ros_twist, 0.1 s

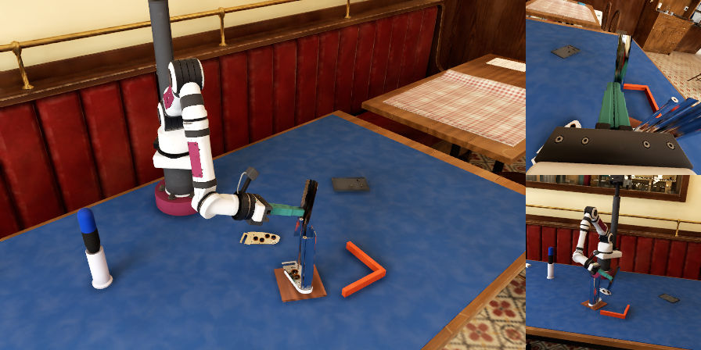R 356 -214 135, 84 42 -35, 49 -86 14, 0. Camera 354 -1134 804, -8 85 -52, 100 9 0

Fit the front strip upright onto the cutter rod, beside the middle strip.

twist: {linear: {x: -0.039, y: -0.092, z: -0.009}, angular: {x: 0.44, y: -0.36, z: -0.47}}
gripper: {position: 0.000}
